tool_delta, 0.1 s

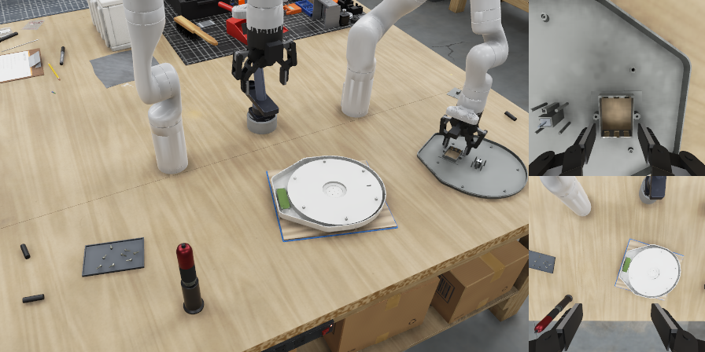R 1 587 952, 0 100 0, 90 0 44, 85. L 594 951 1182, 0 100 1, -78 0 63, 56. Camera 1741, 0 67 74, 100 0 0

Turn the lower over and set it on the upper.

R500500500 L500500500500500500474
